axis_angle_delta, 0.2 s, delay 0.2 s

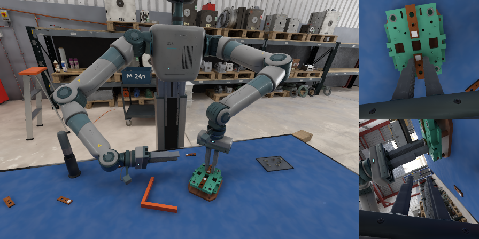R 535 -115 108, 0 100 -9, -50 -8 -86, 24. L 590 26 59, 1 -1 -100, -69 -72 0, 16. Base. Camera 1069 -253 551, -86 24 -44, 25 97 4

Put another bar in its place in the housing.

right position: 0.0 0.0 0.0
left position: 0.0 -0.2 0.0; gripper: 0.9
base: 0.0 0.0 0.0
